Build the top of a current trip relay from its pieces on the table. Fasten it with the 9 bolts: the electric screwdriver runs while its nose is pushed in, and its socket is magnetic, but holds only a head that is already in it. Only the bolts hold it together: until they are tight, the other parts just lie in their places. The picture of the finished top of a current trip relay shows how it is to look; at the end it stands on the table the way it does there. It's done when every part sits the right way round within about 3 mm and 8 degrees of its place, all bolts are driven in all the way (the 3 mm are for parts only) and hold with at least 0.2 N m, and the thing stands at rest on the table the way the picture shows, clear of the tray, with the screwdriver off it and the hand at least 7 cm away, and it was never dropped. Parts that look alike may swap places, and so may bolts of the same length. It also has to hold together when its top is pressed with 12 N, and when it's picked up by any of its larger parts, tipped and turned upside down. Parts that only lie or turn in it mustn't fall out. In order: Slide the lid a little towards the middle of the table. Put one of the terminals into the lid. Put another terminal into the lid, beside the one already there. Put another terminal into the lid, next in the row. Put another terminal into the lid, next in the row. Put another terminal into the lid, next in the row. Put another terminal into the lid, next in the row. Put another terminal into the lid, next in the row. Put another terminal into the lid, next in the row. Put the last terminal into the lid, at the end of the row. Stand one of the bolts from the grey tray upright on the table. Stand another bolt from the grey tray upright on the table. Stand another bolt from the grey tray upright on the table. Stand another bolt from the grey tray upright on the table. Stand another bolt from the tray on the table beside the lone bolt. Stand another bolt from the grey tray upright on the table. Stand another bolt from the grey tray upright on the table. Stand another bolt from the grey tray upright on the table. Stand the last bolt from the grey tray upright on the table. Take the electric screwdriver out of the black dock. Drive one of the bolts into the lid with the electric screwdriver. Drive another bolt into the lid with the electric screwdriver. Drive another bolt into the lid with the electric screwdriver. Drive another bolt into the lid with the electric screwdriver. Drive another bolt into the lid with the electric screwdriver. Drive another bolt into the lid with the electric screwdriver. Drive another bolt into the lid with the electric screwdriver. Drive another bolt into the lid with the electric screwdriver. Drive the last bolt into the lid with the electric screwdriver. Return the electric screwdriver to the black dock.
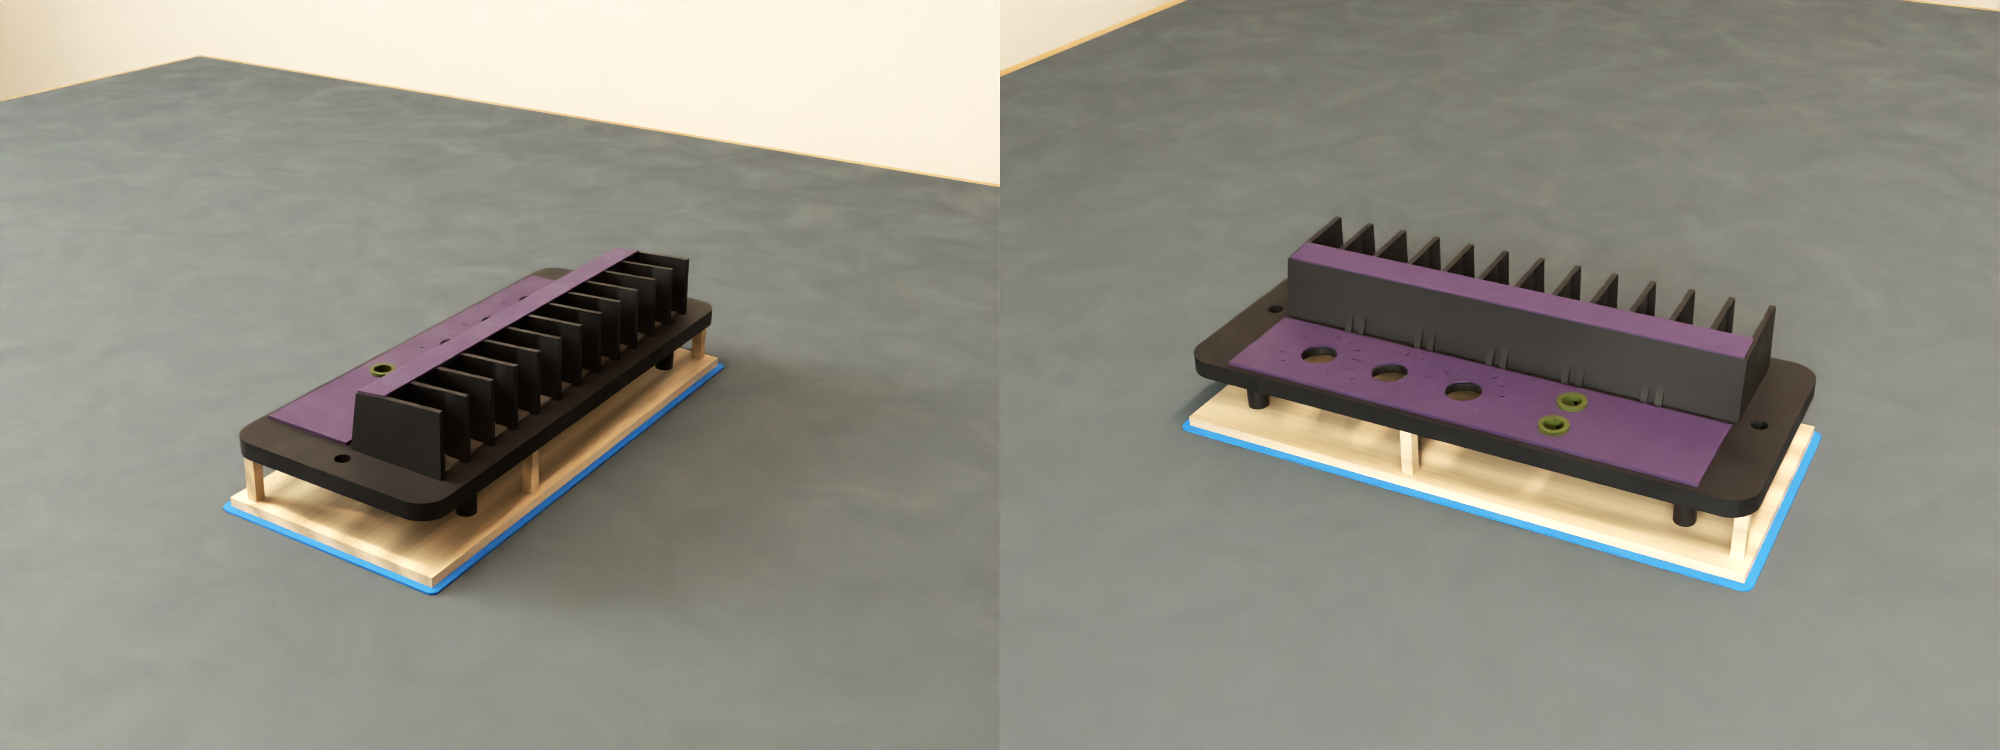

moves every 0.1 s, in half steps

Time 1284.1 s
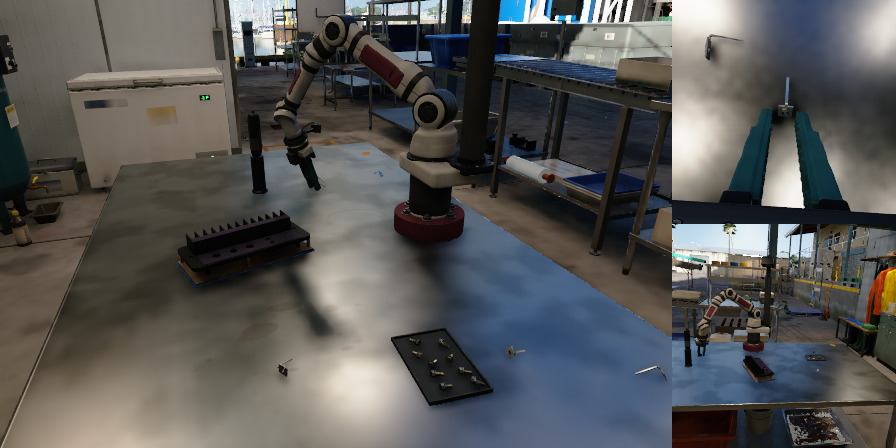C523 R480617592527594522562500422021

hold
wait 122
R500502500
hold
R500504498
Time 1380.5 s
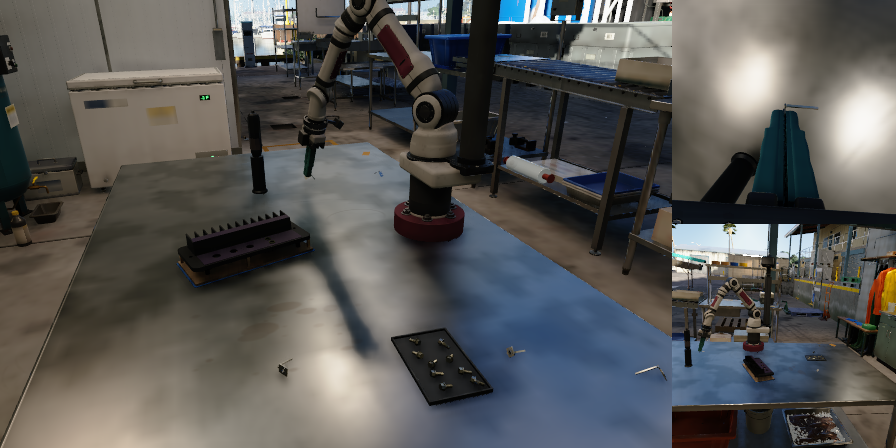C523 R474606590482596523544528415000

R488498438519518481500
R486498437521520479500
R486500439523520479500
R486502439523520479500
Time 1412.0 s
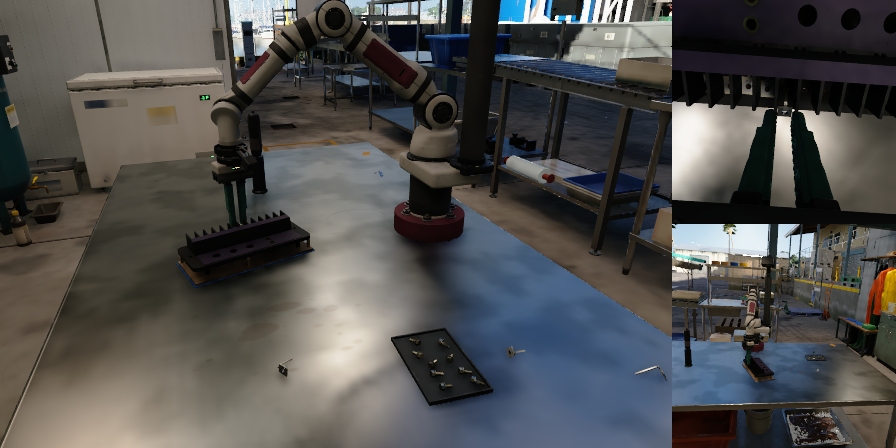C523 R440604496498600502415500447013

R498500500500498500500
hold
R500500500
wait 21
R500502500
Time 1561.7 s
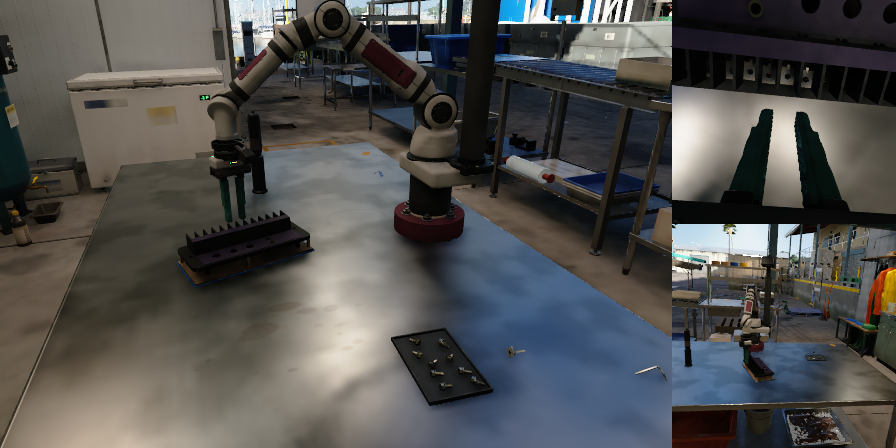C523 R439602500499600497418498443021

R551498570492494502500
R557502578492494504500
R561502580494494504500
R565502582496494506500
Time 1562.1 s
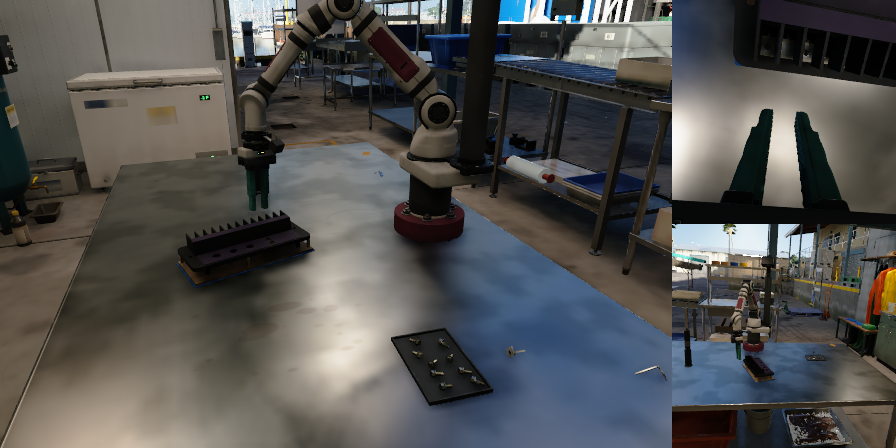C523 R451602516495599491420491440021

R567502581496494506500
R565500580496494508500
R565500580498496508500
R563500580500496508500
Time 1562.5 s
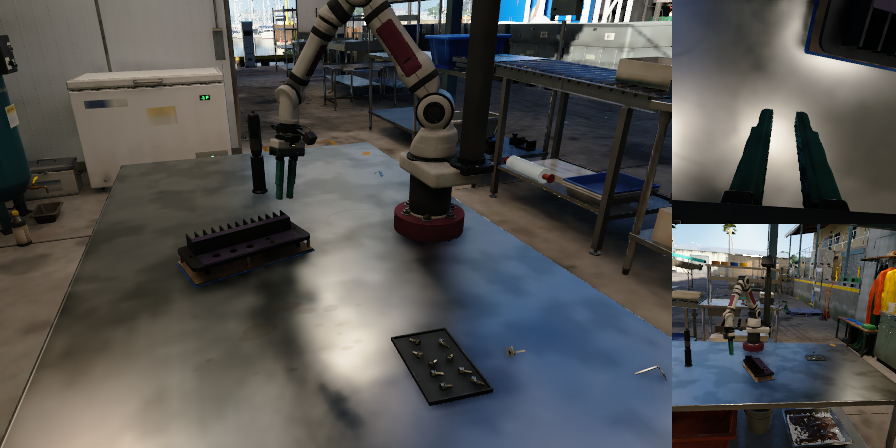C523 R465602533488598487424483438021

R563502580502496508500
R563504580504496510500
R565506582506498510500
R565506582508498508500
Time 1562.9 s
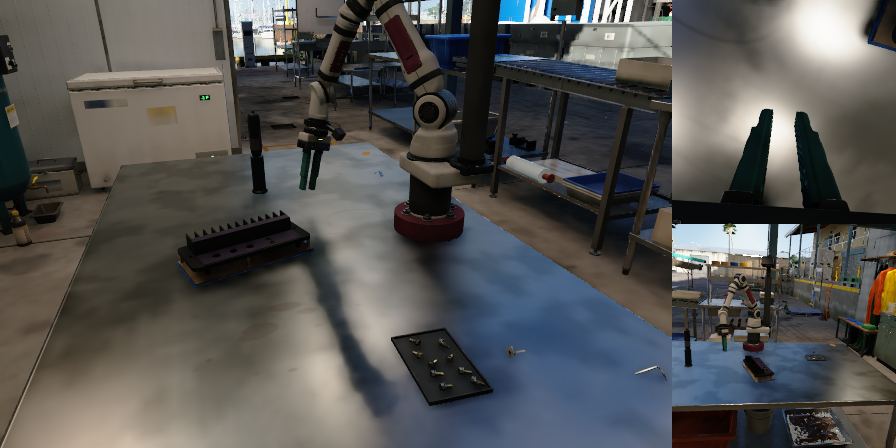C523 R478602550480597488427477436021

R563506580508498508500
R565504580510498508500
R567504581510500508500
R565504584512500506500
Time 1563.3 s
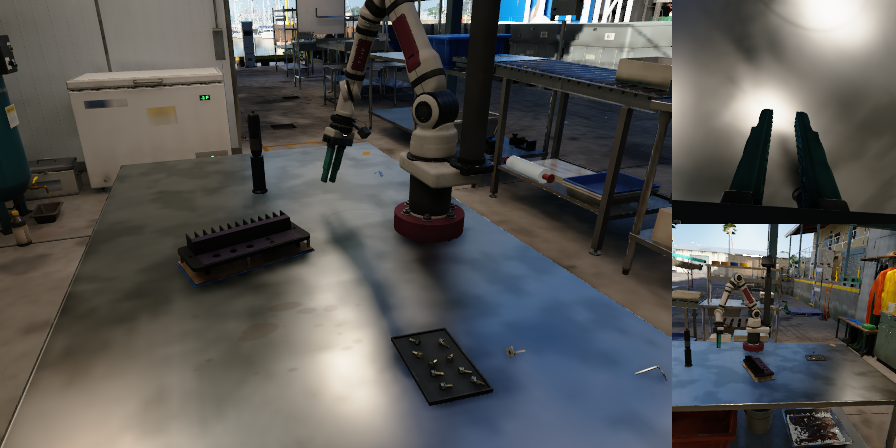C523 R492603567473596493430475433021

R561504586514500505500
R561504586516500503500
R561504584516502501500
R563504584516502499500
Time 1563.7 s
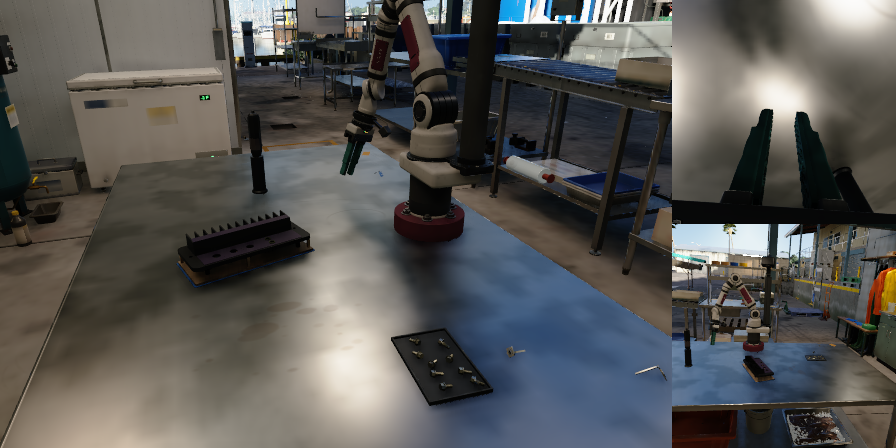C523 R505603585468595502431478431021

R565502586516502499500
R565502586516502497500
R565502586518502495500
R565502584518502495500
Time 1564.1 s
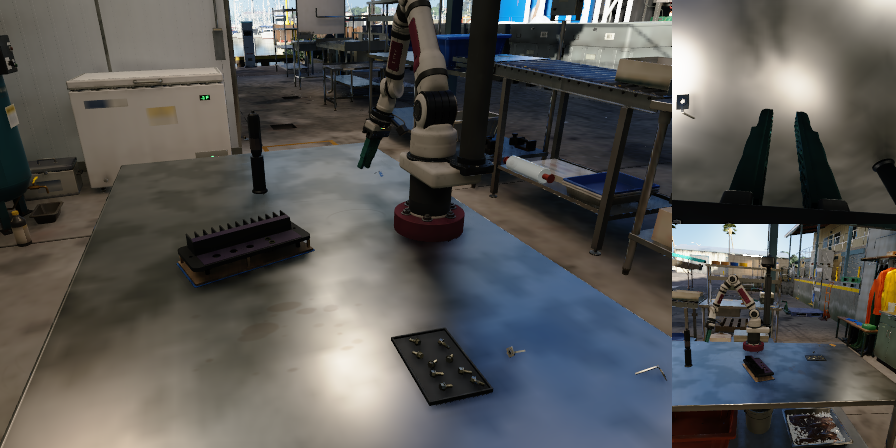C523 R519603603469594512430486430021

R565502578516502493500
R559502570514504491500
R546504560512504492500
R534510549510502494500
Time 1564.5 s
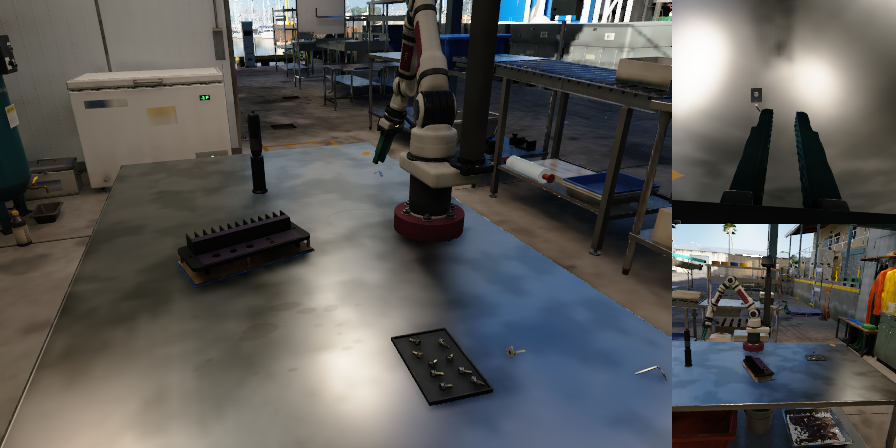C523 R531604617473594521429495430021

R525516537508502496500
R517520523
R508522512504500498500
R504518506
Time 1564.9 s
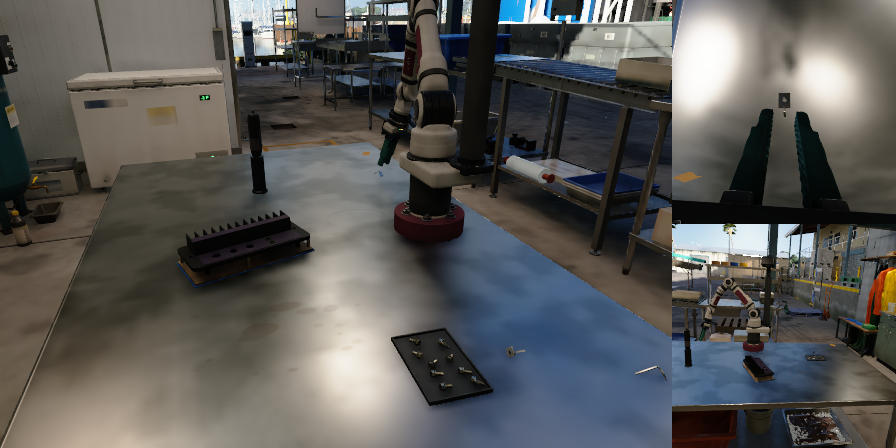C523 R535607622474594524428498431021

R502512502
R502506500
hold
R500500502
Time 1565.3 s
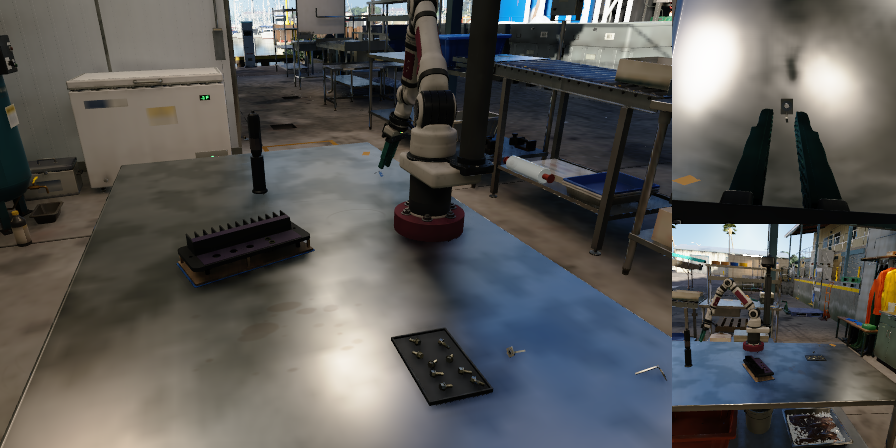C523 R535610623475593525428499430021

hold
hold
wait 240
R500502498
R500504498500496500500
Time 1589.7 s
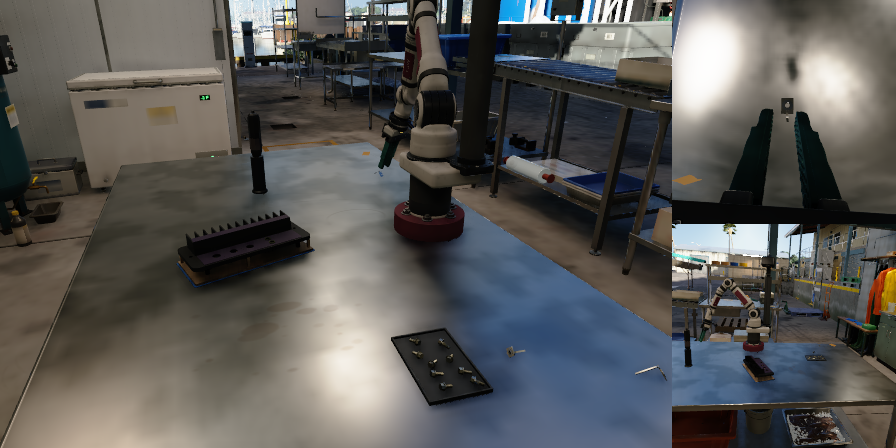C523 R535610623475593525428500430021

R498508498500494500500
R498510500500492500500
R500512498500492500500
R500512498500492500500
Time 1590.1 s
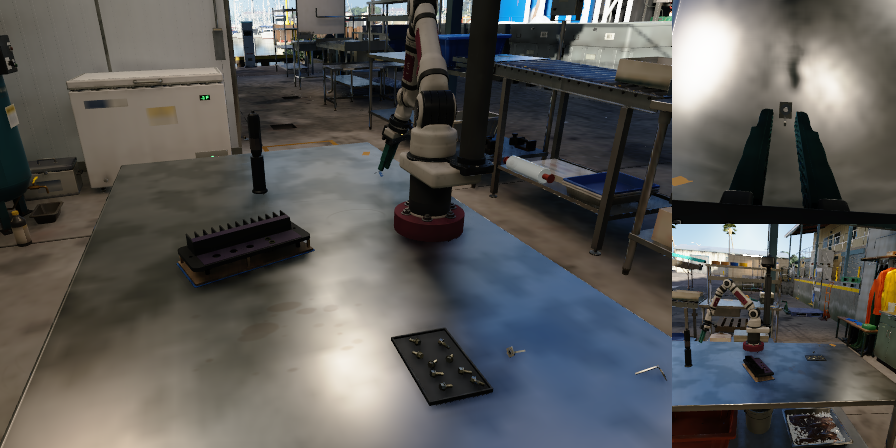C523 R535612623474593524432500427021

R498512498500492500500
R498514500500494500500
R498514500500496500500
R500512500
